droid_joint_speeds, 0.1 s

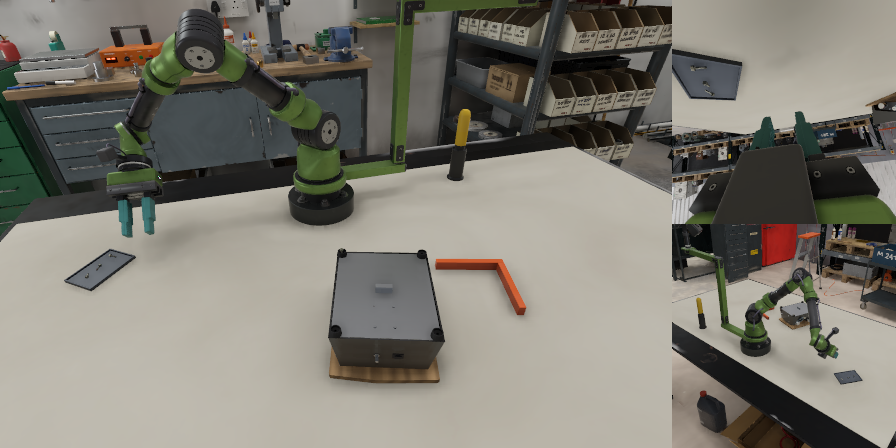R joints 55 45 -52 110 48 104 4, 122 -404 90, 73 -2 -68, 3 100 0, 32. Camera 825 -128 505, -82 16 -56, 22 97 -4

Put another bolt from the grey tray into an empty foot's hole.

[0.21, 0.72, -0.35, -0.33, 0.49, 0.91, -0.28, 0.66]
